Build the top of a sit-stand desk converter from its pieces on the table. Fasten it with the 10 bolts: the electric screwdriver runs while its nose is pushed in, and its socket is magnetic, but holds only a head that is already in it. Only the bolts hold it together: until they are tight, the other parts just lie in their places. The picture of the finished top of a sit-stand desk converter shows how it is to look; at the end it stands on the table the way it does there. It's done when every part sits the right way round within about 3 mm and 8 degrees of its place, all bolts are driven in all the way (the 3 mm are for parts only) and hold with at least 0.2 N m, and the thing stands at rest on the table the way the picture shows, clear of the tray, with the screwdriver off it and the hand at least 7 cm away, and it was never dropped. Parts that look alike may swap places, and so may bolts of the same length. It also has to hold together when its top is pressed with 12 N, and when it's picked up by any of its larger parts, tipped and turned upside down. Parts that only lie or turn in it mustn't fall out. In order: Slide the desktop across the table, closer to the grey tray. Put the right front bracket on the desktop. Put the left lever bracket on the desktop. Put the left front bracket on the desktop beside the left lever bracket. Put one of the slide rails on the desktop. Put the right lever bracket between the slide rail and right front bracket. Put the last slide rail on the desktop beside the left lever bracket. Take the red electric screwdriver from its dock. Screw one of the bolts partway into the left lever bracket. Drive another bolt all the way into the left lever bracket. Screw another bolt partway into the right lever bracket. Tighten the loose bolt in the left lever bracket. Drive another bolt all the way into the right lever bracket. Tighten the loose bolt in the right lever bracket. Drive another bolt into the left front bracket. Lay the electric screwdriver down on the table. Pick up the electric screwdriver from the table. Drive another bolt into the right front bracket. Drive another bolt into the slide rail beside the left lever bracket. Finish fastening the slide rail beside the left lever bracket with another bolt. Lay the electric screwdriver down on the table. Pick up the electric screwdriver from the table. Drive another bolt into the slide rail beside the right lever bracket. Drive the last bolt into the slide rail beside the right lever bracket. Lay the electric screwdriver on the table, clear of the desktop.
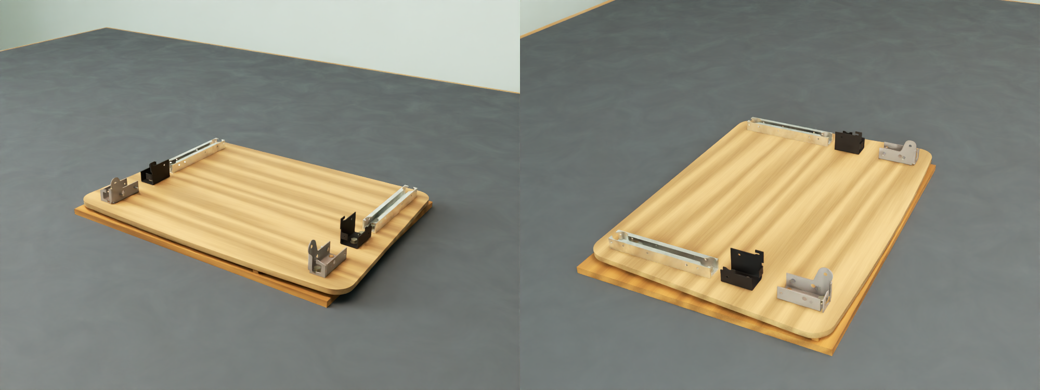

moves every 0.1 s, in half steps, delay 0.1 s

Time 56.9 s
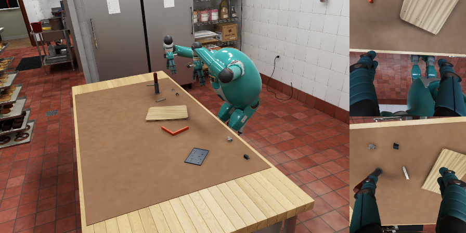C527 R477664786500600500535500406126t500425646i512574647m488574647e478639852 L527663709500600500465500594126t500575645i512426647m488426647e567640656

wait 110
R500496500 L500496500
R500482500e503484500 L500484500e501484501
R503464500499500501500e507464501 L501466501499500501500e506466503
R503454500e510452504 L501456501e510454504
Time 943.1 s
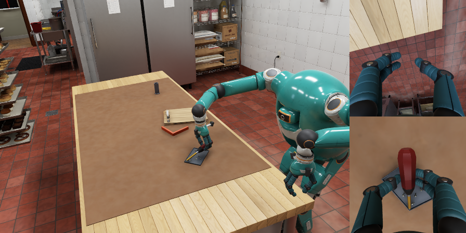C527 R525716579511599509556501417024t500479645i512521646m488521646e553659641 L608695458500600500600500507029t500524645i512478646m488477646e681626446

R499498499
R497498497
R497498497
R500498500
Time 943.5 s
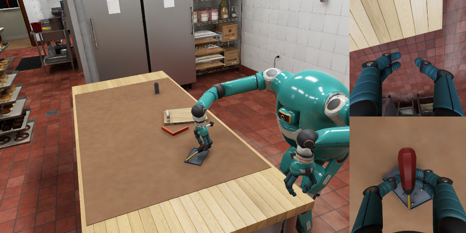C527 R525716579511599509556501417024t500479645i512521646m488521646e553659640 L608695458500600500600500507029t500524645i512478646m488477646e681626446

hold
hold
hold
hold
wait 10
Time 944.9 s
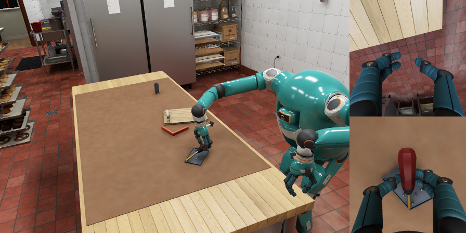C527 R525716579510599509556501417024t500479645i512521646m488521646e553659641 L608695458500600500600500507029t500524645i512478646m488477646e681626446

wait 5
R497500503500494500500
R492500509501488499500
R487500516501484499500
R485498516500484500500
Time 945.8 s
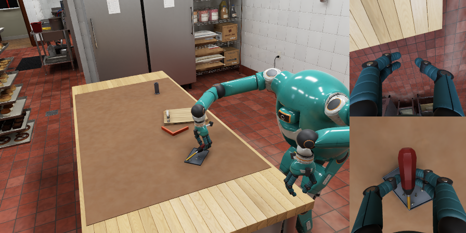C527 R524716581511599510561501421024t500479645i512521646m488521646e553658641 L608695458500600500600500507029t500524645i512478646m488477646e681626446

R485498516500484500500
R485498513500484500500
R492498511500490500500
R501498507
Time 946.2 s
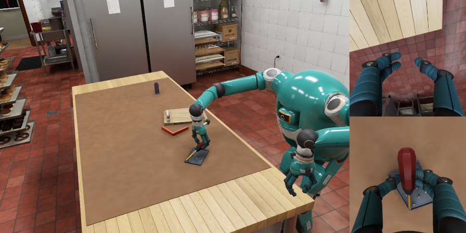C527 R521716584510599511570501428024t500479645i512521646m488521646e553658642 L608695458500600500600500507029t500524645i512478646m488477646e681626446

R507500507493502493500
R507500510484508485500
R506498514480510480500
R507498516480508480500
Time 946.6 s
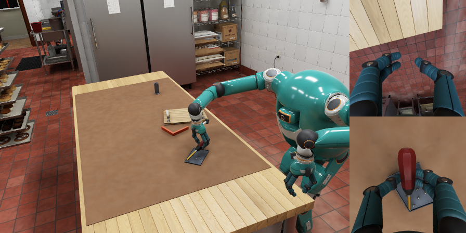C527 R522716585517599503567491427024t500479645i512521646m488521646e554659647 L608695458500600500600500507029t500524645i512478646m488477646e681626446

R506500511480508480500
R500500506480510480500
R499498501486506486500
R500498500494502494500
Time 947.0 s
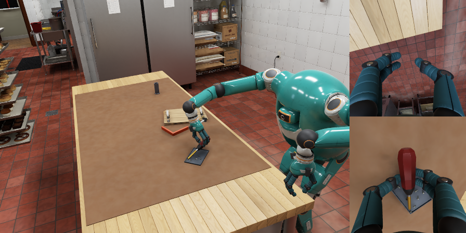C527 R523716587530594487560470425024t500479645i512521646m488521646e555662651 L608695458500600500600500507029t500524645i512478646m488477646e681626446

hold
hold
hold
hold
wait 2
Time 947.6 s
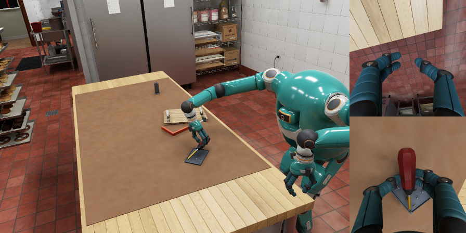C527 R523716587532594486559469426024t500479645i512521646m488521646e555662651 L608695458500600500600500507029t500524645i512478646m488477646e681626446

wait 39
R499500499
R496500493
R494500492
R491500494
R489498497
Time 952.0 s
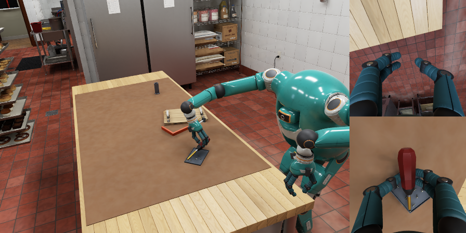C527 R522716586532594486559469426024t500479645i512521646m488521646e554662649 L608695458500600500600500507029t500524645i512478646m488477646e681626446

R490498496
R493498496
R496500496
R497500497
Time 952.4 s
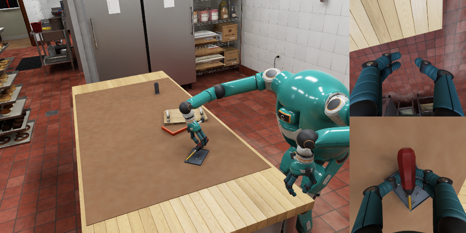C527 R520716585532594486559469426024t500479645i512521646m488521646e554662647 L608695458500600500600500507029t500524645i512478646m488477646e681626446

hold
R499498499
R497498497
R499498496
